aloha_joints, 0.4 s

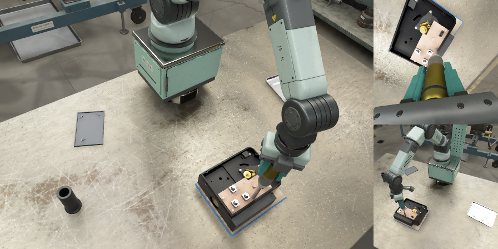R joints 0 43 -12 86 10 52 36, 545 -98 229, 0 0 -100, 78 63 0, 33. Camera 662 -489 829, -46 40 -80, 57 82 8
[-0.009, 0.747, -0.205, 1.510, 0.179, 0.907, 0.637, 0.36]

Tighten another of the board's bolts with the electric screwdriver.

[-0.008, 0.749, -0.204, 1.517, 0.181, 0.895, 0.635, 0.25]
